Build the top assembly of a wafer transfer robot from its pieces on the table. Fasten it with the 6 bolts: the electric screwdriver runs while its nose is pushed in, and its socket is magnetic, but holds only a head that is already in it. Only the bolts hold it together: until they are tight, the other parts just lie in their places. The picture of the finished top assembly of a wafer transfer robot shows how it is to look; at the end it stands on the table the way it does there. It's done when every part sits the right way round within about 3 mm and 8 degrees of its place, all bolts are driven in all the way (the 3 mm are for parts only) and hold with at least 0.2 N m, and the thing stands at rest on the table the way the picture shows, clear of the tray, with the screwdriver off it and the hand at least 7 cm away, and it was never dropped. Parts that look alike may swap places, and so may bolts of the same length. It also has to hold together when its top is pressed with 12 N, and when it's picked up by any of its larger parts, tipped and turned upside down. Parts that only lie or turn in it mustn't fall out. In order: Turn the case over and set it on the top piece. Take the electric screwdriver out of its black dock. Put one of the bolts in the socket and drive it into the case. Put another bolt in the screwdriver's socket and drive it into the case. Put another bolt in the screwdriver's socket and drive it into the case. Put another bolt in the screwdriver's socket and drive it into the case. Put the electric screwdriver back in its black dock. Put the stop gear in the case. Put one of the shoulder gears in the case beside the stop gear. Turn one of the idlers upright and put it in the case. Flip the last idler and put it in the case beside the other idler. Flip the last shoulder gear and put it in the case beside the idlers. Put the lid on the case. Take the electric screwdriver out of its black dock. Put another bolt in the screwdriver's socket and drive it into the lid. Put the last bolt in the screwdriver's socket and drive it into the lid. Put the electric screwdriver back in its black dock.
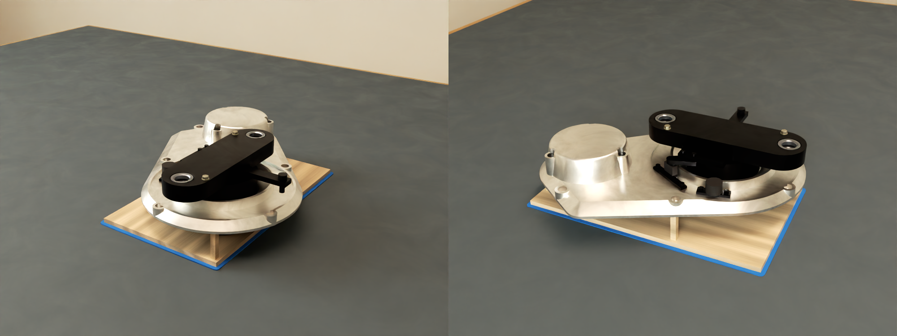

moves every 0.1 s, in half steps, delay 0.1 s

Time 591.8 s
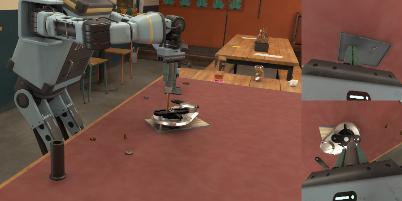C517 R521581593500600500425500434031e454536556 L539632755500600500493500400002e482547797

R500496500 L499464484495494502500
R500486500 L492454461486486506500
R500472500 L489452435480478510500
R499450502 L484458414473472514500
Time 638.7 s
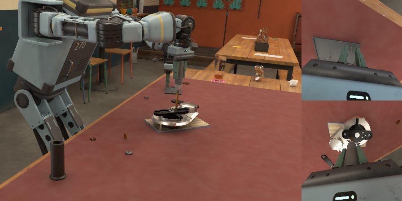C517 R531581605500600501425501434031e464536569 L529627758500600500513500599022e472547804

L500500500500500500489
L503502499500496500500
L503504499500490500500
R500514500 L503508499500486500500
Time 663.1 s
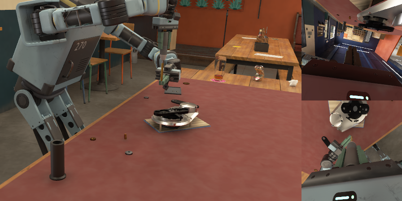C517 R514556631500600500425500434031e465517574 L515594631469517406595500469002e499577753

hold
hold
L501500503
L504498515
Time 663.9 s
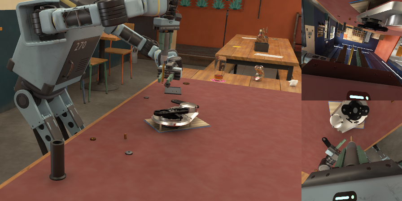C517 R516556628500600501425501434031e464517574 L517593641470519407595501469036e498576758

R544516428 L526510597526498501500
R546524424 L527510600528498502500
R546532424 L529510601527498500500
R544540428 L529510601528498498500
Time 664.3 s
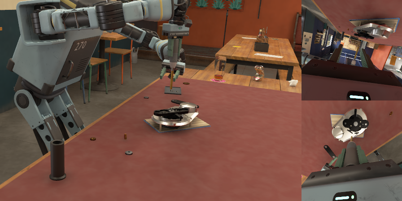C517 R526561613500600501425501434031e463520570 L523595662472537411596507472054e497565773

R539544437 L529510601529496501500e486452547
R528544456 L530510599529496501500
R515538474 L529512601528496498500
R505530489 L528514603528496498500
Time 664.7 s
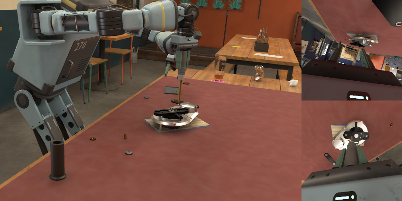C517 R533571601500600501425500434031e463526570 L530598684474555420597512477054e493555784

R502522496 L529512601527494500500
R500516500 L529514601527494500500
R500510500 L529516601528494498500e485472522
L529518601528494498500
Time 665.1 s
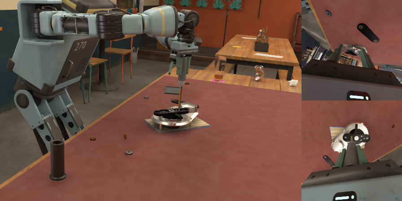C517 R534576600500600501425500434031e463529569 L536601707478570432598515484054e489549791

L529520601528494498500
L529524601529494496500
L531522602527494495500
L531522602526492497500
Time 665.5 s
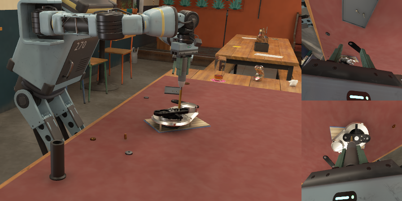C517 R534576600500600501425501434031e463529569 L544606733484585449599515493054e485545795

L529524601527492495500
L529526601527492495500
L529528601527492495500e499492502
L528528598527492495500
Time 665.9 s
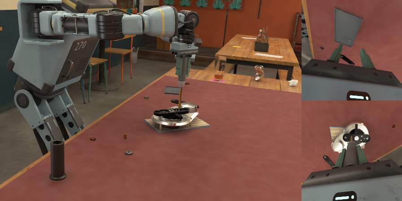C517 R534576600500600501425501434031e463529569 L549611752488592464599513501054e484544796

L530526599528490493500
L529530601528490493500
L529528601526492493500
L530526599526492493500
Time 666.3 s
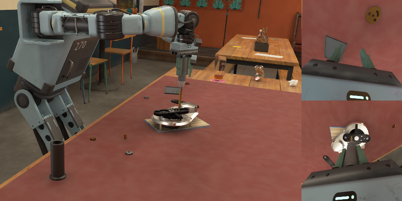C517 R534576600500600501425501434031e463529569 L555617774494598483599508510054e484544796

L528528594524492492500
L521534570519494494500
L515538547513496495500e514510485
L508534524
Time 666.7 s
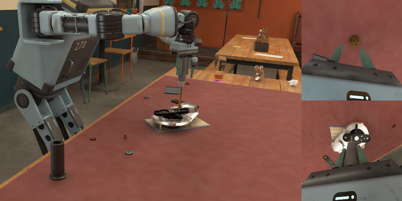C517 R534576600500600501425501434031e463529569 L561625794499600499599501516054e487547792

L503522508
L500512500
hold
L498500499
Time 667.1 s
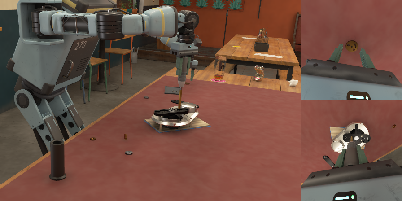C517 R534576600500600501425501434031e463529569 L561628795500600500599500517054e488548791

hold
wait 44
R500500500
hold
R500502500
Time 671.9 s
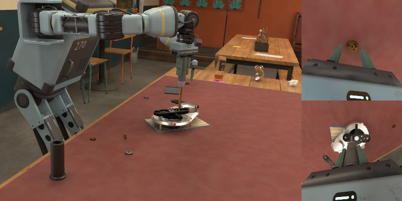C517 R534576600500600501425501434031e463529569 L561628794500600500599500517054e488548791

R500502500
R500502500
R500504500
R500506500
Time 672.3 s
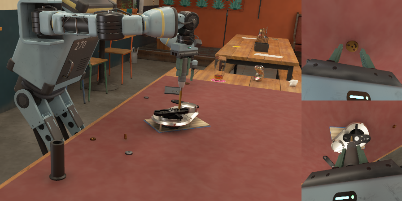C517 R534577600500600501425501434031e463529569 L561628794500600500599500517054e488548791

R500506500
R500498500
hold
hold
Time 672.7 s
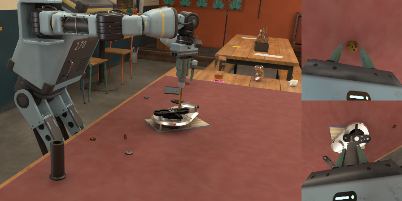C517 R534578600500600501425500434031e463530569 L561628795500600500599500517054e488548791

hold
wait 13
R498496499
R498492499
hold
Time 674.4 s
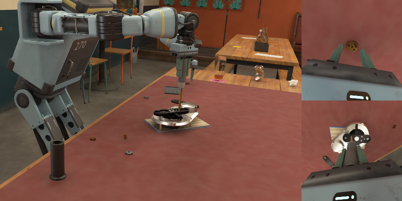C517 R534577599500600501425500434031e463530569 L561628794500600500599500517054e488548791

R500498500
R499502502
R499506502
R500506500
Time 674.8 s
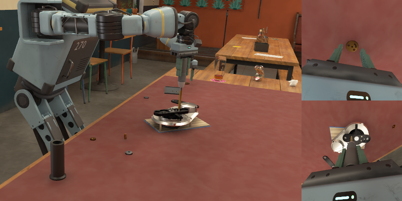C517 R534577600500600501425501434031e463529569 L561628794500600500599500517054e488548791

R501506498
R500498500
hold
hold
